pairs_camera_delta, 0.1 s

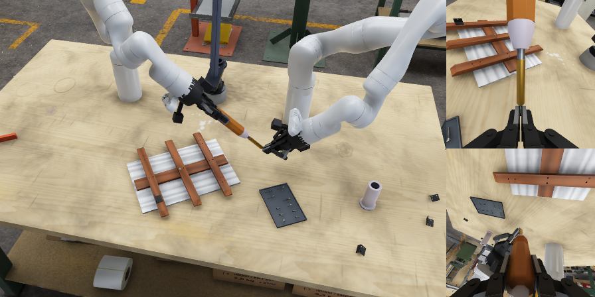R -9 -99 1206, 69 49 53, -31 -47 83, 30. L 150 -2 1303, -66 31 68, 17 -82 54, 2. Camera 1014, 0 -70 -71

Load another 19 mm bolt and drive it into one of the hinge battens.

R: position x=+5 y=+2 z=+4 rotation rx=+0.1 ry=+0.0 rz=-0.1 grip=-30 | L: position x=-1 y=-1 z=-1 rotation rx=+0.0 ry=-0.1 rz=+0.2 grip=-2
